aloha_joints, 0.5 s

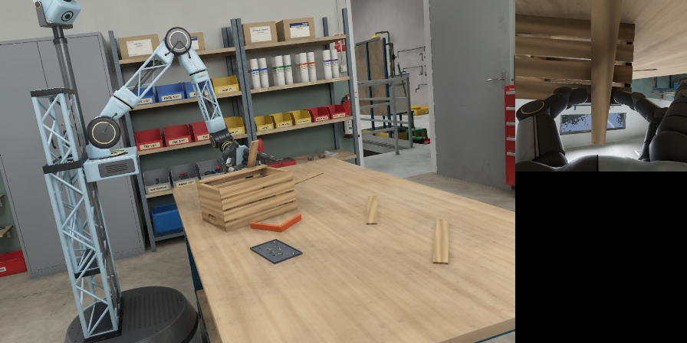R joints -6 43 -2 126 -95 58 78, 621 -203 900, 23 -85 -48, 96 27 -2, 41, tips 0 -34 158, 30 125 157, 0 31 160, -30 122 159. Torso joints 505. Base. Camera 242 -1870 1250, 24 95 -20, 95 -27 -13
[-0.098, 0.755, -0.039, 2.207, -1.661, 1.017, 1.353, 0.27, 0.000, -0.034, 0.158, 0.030, 0.125, 0.157, 0.000, 0.031, 0.160, -0.030, 0.122, 0.159, 0.505, 0.000, 0.000, 0.000]

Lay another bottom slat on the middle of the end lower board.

[-0.098, 0.755, -0.039, 2.207, -1.660, 1.018, 1.352, 0.17, 0.000, -0.027, 0.158, 0.030, 0.124, 0.157, 0.000, 0.022, 0.160, -0.030, 0.124, 0.157, 0.505, 0.000, 0.000, 0.000]
